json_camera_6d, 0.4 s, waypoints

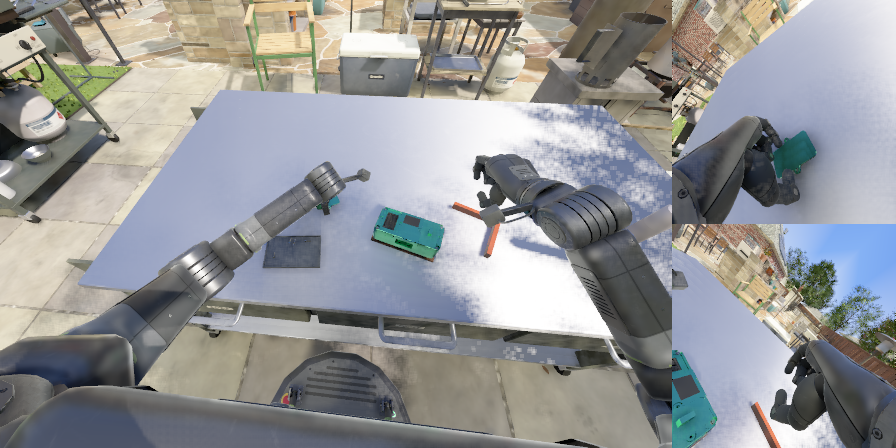R 311 -81 545, 3 14 99, -11 -98 15, 14, tips 17 27 107, 17 67 108, 6 43 74, -10 40 66, -21 39 59. L -43 -61 754, 0 58 81, 33 77 -55, 22, tips 17 -21 106, 17 -72 108, 6 -44 68, -10 -41 61, -21 -41 55. Base. Head 6 51. Camera 586, -1 -58 -81
{"right": {"position": [0.311, -0.081, 0.545], "rotation": [-0.994, 0.113, 0.011, -0.111, -0.983, 0.146], "gripper": 0.014, "thumb": [0.017, 0.027, 0.107], "index": [0.017, 0.067, 0.108], "middle": [0.006, 0.043, 0.074], "ring": [-0.010, 0.040, 0.066], "little": [-0.021, 0.039, 0.059]}, "left": {"position": [-0.043, -0.061, 0.754], "rotation": [0.945, -0.267, 0.189, 0.327, 0.770, -0.548], "gripper": 0.022, "thumb": [0.017, -0.021, 0.106], "index": [0.017, -0.072, 0.108], "middle": [0.006, -0.044, 0.068], "ring": [-0.010, -0.041, 0.061], "little": [-0.021, -0.041, 0.055]}, "base": [0.000, 0.000, 0.000], "head": [0.102, 0.889]}

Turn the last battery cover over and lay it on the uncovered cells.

{"right": {"position": [0.285, -0.088, 0.544], "rotation": [-0.969, -0.055, -0.239, -0.004, -0.970, 0.242], "gripper": 0.014, "thumb": [0.017, 0.027, 0.107], "index": [0.017, 0.067, 0.108], "middle": [0.007, 0.044, 0.074], "ring": [-0.010, 0.041, 0.066], "little": [-0.021, 0.039, 0.059]}, "left": {"position": [-0.043, -0.081, 0.727], "rotation": [0.945, -0.270, 0.185, 0.327, 0.769, -0.548], "gripper": 0.007, "thumb": [0.016, -0.024, 0.105], "index": [0.018, -0.068, 0.106], "middle": [0.006, -0.044, 0.069], "ring": [-0.010, -0.041, 0.061], "little": [-0.021, -0.041, 0.055]}, "base": [0.000, 0.000, 0.000], "head": [0.100, 0.889]}
